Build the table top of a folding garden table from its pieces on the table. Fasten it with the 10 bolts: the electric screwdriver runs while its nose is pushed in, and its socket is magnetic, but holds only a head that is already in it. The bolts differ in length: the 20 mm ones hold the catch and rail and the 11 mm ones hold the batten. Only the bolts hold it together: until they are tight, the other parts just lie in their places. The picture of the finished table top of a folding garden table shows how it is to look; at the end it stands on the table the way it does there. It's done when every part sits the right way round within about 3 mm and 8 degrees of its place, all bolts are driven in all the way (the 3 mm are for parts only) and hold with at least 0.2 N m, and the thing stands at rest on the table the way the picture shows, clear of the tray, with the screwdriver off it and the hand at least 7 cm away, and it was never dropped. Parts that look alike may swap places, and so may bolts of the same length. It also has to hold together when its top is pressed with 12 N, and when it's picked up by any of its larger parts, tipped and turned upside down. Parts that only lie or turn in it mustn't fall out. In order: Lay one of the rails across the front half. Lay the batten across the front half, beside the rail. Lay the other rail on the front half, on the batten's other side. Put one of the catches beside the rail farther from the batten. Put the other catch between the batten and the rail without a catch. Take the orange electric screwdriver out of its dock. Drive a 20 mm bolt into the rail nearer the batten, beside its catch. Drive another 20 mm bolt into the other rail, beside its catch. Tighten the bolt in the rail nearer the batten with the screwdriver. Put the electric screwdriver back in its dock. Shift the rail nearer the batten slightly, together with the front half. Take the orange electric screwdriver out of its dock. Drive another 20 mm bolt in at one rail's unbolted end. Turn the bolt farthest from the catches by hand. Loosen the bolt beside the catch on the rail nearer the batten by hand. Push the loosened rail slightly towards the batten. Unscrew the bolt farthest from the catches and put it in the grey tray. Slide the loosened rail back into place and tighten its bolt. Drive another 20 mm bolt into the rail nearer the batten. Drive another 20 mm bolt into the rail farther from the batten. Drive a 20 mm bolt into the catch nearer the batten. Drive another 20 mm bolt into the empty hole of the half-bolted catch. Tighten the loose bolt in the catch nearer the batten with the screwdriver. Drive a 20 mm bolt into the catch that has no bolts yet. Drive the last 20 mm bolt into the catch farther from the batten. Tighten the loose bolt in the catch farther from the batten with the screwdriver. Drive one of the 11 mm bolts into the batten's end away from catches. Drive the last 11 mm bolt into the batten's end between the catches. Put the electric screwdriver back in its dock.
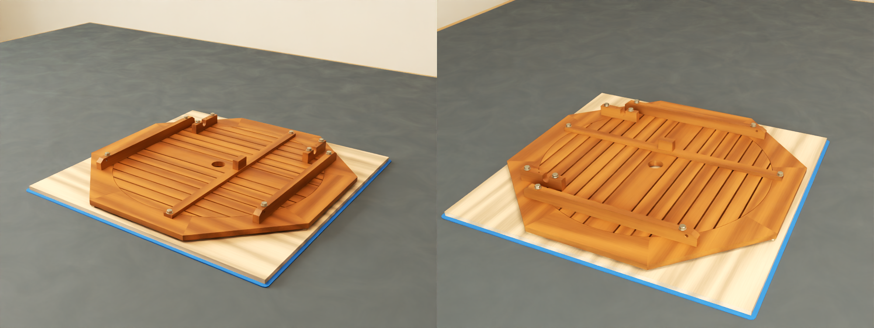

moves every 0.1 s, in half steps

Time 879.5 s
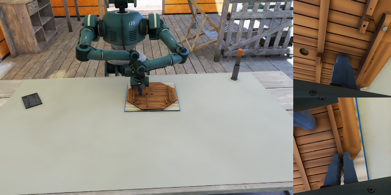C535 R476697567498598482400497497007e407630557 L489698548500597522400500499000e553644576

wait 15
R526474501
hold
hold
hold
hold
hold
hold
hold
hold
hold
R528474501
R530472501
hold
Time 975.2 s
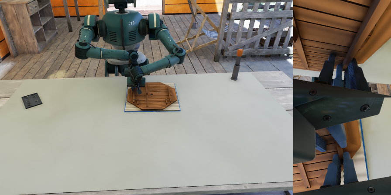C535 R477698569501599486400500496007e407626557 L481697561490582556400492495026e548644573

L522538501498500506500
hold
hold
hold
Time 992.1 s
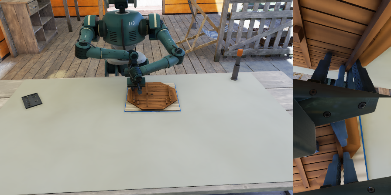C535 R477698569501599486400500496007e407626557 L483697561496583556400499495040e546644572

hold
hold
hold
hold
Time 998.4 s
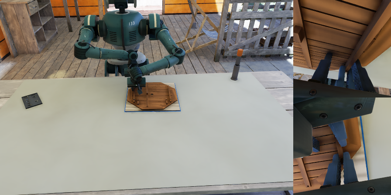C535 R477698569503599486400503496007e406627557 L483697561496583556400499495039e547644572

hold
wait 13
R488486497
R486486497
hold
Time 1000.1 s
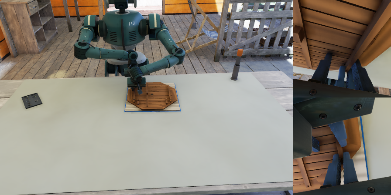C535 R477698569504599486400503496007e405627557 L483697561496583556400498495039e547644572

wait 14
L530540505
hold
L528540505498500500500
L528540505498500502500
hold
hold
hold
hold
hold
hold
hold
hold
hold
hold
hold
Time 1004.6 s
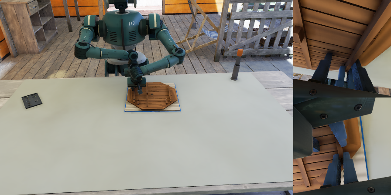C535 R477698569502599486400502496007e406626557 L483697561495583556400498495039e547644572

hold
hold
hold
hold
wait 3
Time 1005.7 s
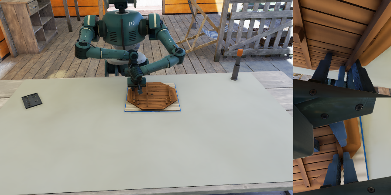C535 R477698569501599486400501496007e407626557 L483697561495583556400498495039e547644573

L528540505
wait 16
L528538505498500502500
hold
L528540505
hold
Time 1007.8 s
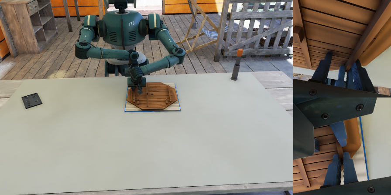C535 R477698569501599486400500496007e407626557 L483697561495583556400497495039e547644573

hold
hold
hold
hold
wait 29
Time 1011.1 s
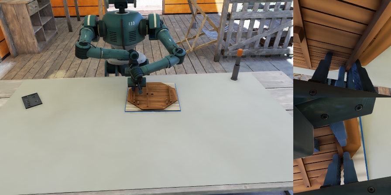C535 R477697569501599486400500496007e407626557 L483697561495583556400497495039e548644573

hold
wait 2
L526540505500500502500
hold
L524540505500500504500
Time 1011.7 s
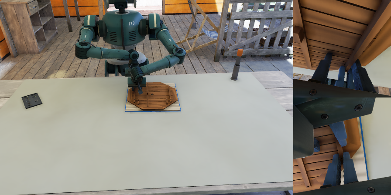C535 R477697569501599486400501496007e407626557 L483697561495583556400497495039e548644573

hold
hold
hold
L524540505498500506500
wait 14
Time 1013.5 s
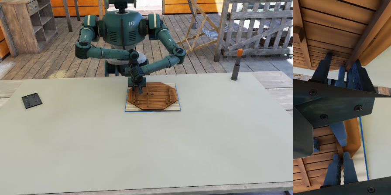C535 R477697569501599486400501496007e407626557 L483697561494583556400497495039e548644573

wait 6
L524542505500500508500
hold
L524540505
hold
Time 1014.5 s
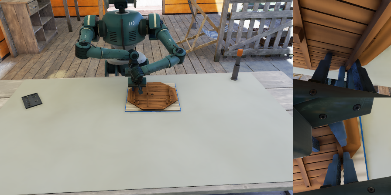C535 R477697569501599486400501496007e407626557 L483697561494583556400496495039e548644573

hold
hold
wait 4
Le521524521
hold
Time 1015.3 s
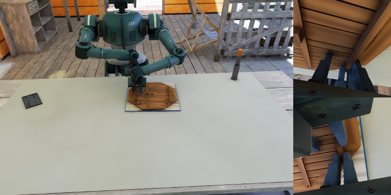C535 R477697569501599486400501496007e407626557 L483697561494583556400496495039e548645573

hold
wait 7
R506484498500498498500
hold
hold
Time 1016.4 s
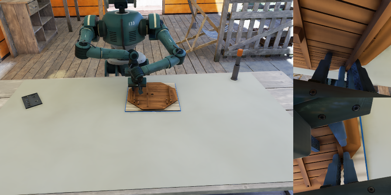C535 R477697569502599486400501496007e407626557 L483697561494583556400496495039e548645573

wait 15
L524540505498500508500
hold
hold
hold
L524542505
hold
hold
L524540505
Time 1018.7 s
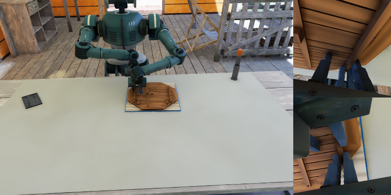C535 R477697569502599486400501496007e407626557 L483697561493583556400495495039e548645574

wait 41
R506484498
hold
hold
R506486498
R502492498498500500500
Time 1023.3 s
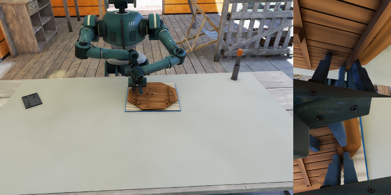C535 R477697569502599486400501496007e407626557 L483697561493583556400495495039e548645574

R500496498
hold
R500498498
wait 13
R498500498
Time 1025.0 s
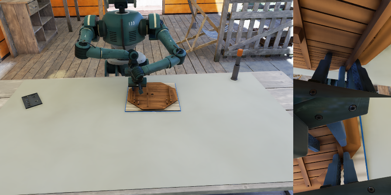C535 R477697569502599486400502496007e407626557 L483697561493583556400495495039e548645574

R498504498
R498506498
hold
hold
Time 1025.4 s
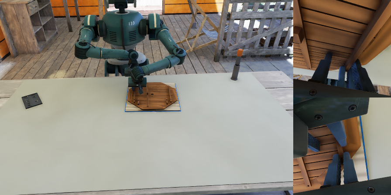C535 R477697569503599485400502496007e407626557 L483697561493583556400495495039e548645574

L522540505500502508500
hold
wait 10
L522540505498500506514
L520536505498500504507
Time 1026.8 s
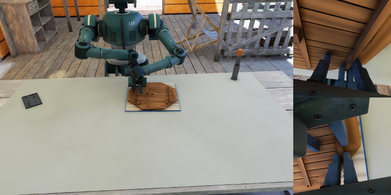C535 R477697569503599485400502496007e406626557 L483697561491583555400493494045e549645574

R498506498 L520532505500502500500
L516532505500502498500
L514532505500500496500
L512530505500500496500
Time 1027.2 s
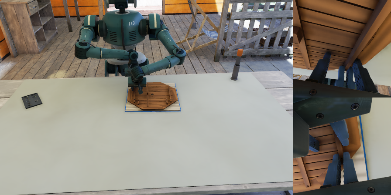C535 R477697569502599485400502496007e406626557 L483697561493583556400495495043e548645574

L510530504500500496500
L508528504498500496500
L508528504498500496500
L508528504
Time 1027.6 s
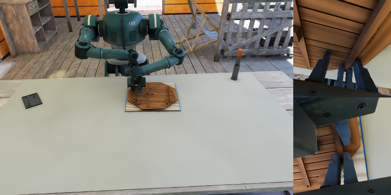C535 R477697569502599485400502496007e406626557 L483697561495583556400498495045e547645573

hold
hold
hold
hold
L508528504
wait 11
R498508498
R500510498
hold
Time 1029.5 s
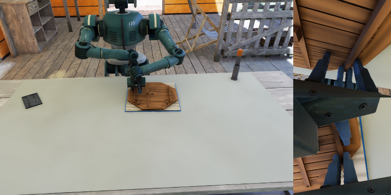C535 R477697569502599485400502496007e406626557 L483697561496583555400498495045e546645573

hold
hold
hold
hold
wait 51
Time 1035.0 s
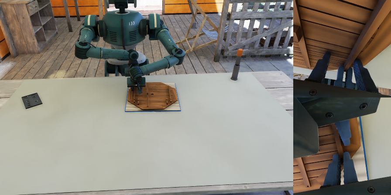C535 R477697569502599485400501496007e407626557 L483697561496583555400498495045e546645573

R498510498500500500514 L508528504500500502503
R498508498500500500511 L508524504500500502503
L510518504
L510510504
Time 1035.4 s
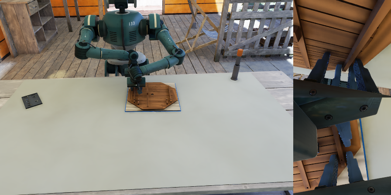C535 R477698568502599485400502496018e406627557 L482697561496583556400498495046e546645573

L510502504
L506492500
L502478496500500500497
L501470488
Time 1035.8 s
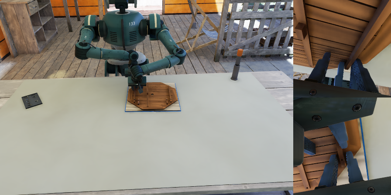C535 R477698569502599485400502496018e406627557 L484695561496583556400498495045e548644573

L501470484
L501472480e497468488
L501474476
L501484482
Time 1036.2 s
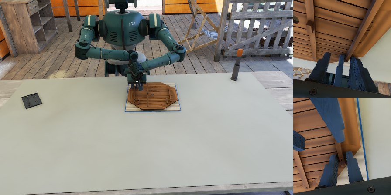C535 R477698569502599485400501496018e406627557 L484689556496583555400498495045e547638570

hold
hold
L500500500
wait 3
L500500500500500500469
L498500492496504502500
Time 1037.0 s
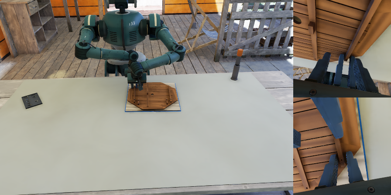C535 R477698569502599485400501496018e406627557 L484688556496583556400498495043e546638570

L497498480490506502500
L494494464482512501500
L492490448474518501500
L491486436466520500500
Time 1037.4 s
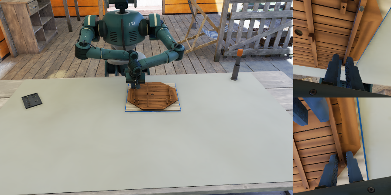C535 R477698569502599485400501496018e406627557 L483686548499589545400497504014e544635568

L489486431464522502500
L491486438468528504500
L492488448474534505500
L496496466482540505500
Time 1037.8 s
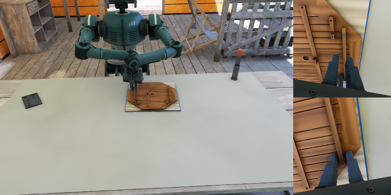C535 R477698569502599485400501496018e406627557 L480683535503597522403497526014e540630566

L499502480488546505500
L498504490494550506500
L498504494496552506500
L500506496496554506500
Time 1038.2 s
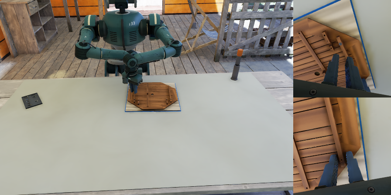C535 R477698569502599485400501496018e406627557 L480683531506599514420496559014e540629566

L500506496496554506500
L500506496498552506500
L500506496498552504500
L500506496496552506500
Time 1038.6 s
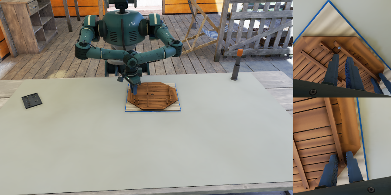C535 R477698569502599485400501496018e406627557 L479685531506599509450495586014e541629566

L498504496496554506500
L500504496498554506500
L500504496498552506500
L500506496496552506500
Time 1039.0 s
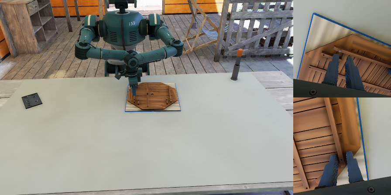C535 R477698569502599485400501496018e406627557 L479685530504600505488496599014e542629567

L498506498496552506500
L498508498498544504500
L500512498498532502500
L500514498498520502500
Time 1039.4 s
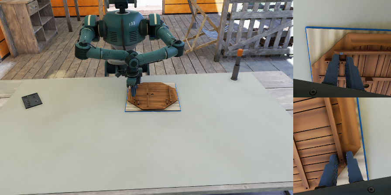C535 R477698569502599485400501496018e406627557 L478687530502600501521499598014e544629567

L500514500500510502500
L500512500
L500508500
hold
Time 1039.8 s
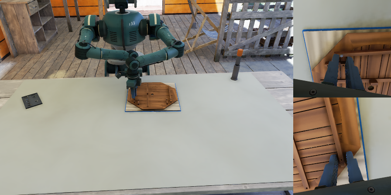C535 R477698569502599485400501496018e406627557 L478690530501600501525499597014e544631568

hold
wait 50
L500502500500500500497
L500502500500500500507
L500504500500498500500
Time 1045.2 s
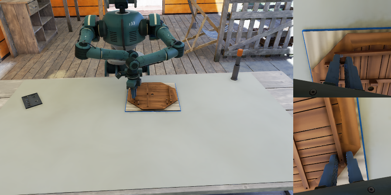C535 R477698569502599485400501496018e406627557 L478690530501600501525499597011e544631568

L502508500500496500500
L502512498500494500500
L502512498500494500500
L502510498500496500500
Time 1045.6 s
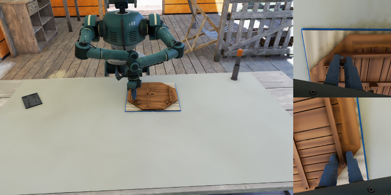C535 R477698569502599485400501496018e406627557 L478692529501600501521499598011e544632568

L502508498
L500506500500498500500
hold
hold
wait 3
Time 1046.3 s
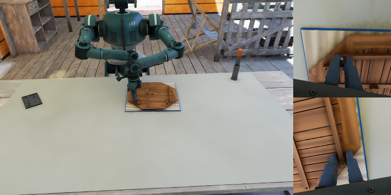C535 R477698569502599485400501496018e406627557 L478693529501600501520499598011e544632568

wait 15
L500502500
L500506500
L500508500
L500506500
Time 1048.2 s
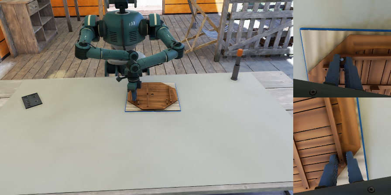C535 R477698569502599485400501496018e406627557 L479694529501600501520499598011e544633568

L500504500
L500506500
L500506500
L500500500
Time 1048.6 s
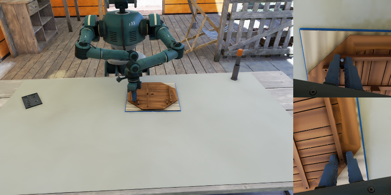C535 R477698569502599485400501496018e406627557 L479695529501600501520499598011e544633568

hold
hold
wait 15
L500498500
hold
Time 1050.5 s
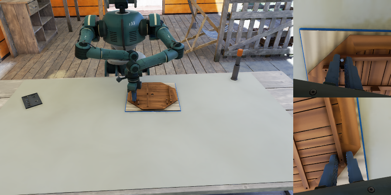C535 R477698569502599485400501496018e406627557 L479695529501600501520499598011e544633568

hold
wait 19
L500500500500500500489
hold
hold
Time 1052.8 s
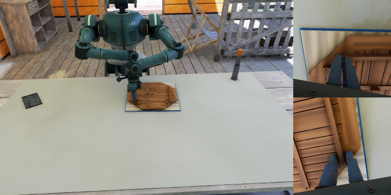C535 R477698569502599485400501496018e406627557 L479695529501600501520499598005e544633568

hold
hold
hold
hold
hold
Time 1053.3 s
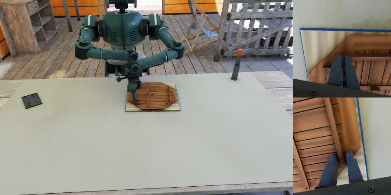C535 R477698569502599485400501496018e406627557 L479695529501600501520499598004e544633568

hold
hold
hold
hold
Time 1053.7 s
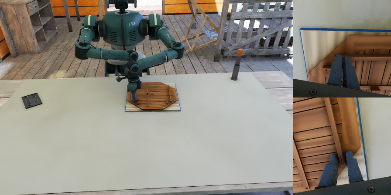C535 R477698569502599485400501496018e406627557 L479695529501600501520499598004e544633568

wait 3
L500502500
L500506500
L500512500
L500518500
L500524500
